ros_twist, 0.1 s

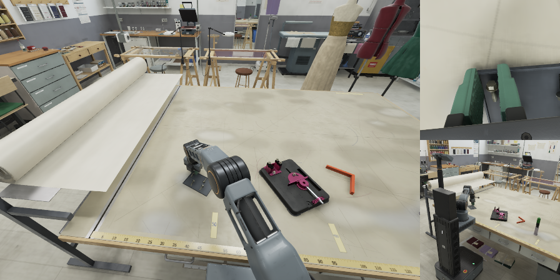R 609 309 789, 16 2 -99, -41 -91 -9, 19. Base. Camera 25 174 1502, 76 7 -64, 9 -100 0

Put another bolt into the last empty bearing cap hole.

twist: {linear: {x: 0.002, y: 0.003, z: -0.004}, angular: {x: 0.00, y: -0.07, z: -0.09}}
gripper: {position: 0.019}
cmd_vel: {linear: {x: 0.000, y: 0.000}, angular: {z: 0.00}}
